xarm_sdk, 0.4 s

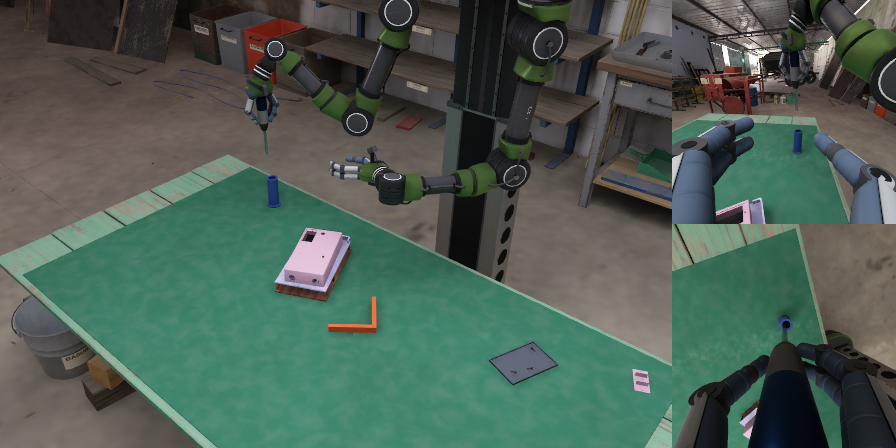R 343 -575 346, -8 -5 -100, -97 22 6, 26, tips 0 -22 145, 12 22 146, -12 22 146. L 344 -222 302, 12 -99 -5, -99 -11 -10, 65, tips 0 41 145, 12 -41 147, -12 -40 146. Base. Camera 1633 961 1231, -61 -57 -55, -68 73 -1
right.set_servo_cartesian([343.5, -575.2, 346.0, 176.3, -3.7, -102.3])
right.set_gripper_position(177)
right.move_thumb(0.0, -21.7, 144.8)
right.move_index(11.5, 21.8, 145.9)
right.move_middle(-11.5, 21.6, 145.9)
left.set_servo_cartesian([343.6, -222.2, 302.3, -115.4, -83.8, -148.0])
left.set_gripper_position(437)
left.move_thumb(0.0, 41.4, 145.0)
left.move_index(11.5, -40.7, 146.5)
left.move_middle(-11.5, -40.5, 146.2)
base.move(0.0, 0.0, 0.0)

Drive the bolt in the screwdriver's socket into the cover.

right.set_servo_cartesian([388.6, -572.2, 359.3, 172.1, -15.2, -84.6])
right.set_gripper_position(76)
right.move_thumb(0.0, -1.6, 137.4)
right.move_index(11.5, 4.8, 139.9)
right.move_middle(-11.5, 3.8, 139.1)
left.set_servo_cartesian([405.5, -159.2, 222.0, -98.3, -69.2, -161.8])
left.set_gripper_position(439)
left.move_thumb(0.0, 41.6, 145.0)
left.move_index(11.5, -40.5, 146.4)
left.move_middle(-11.5, -40.2, 146.1)
base.move(0.0, 0.1, 0.0)
